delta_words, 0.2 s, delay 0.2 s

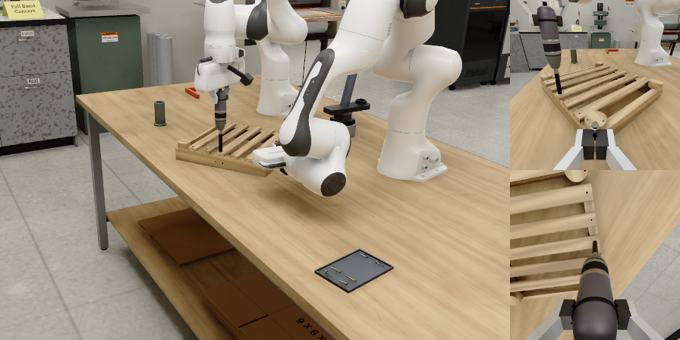R -90 437 1599, 1 100 -1, -54 0 -84, 35. L 77 539 1467, -44 0 90, 90 0 44, 2. Camera 658, 1 38 92, 100 -3 0

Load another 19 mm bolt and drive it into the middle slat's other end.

R right 1 up 13 ccw 1 close 35 L right 0 close 2
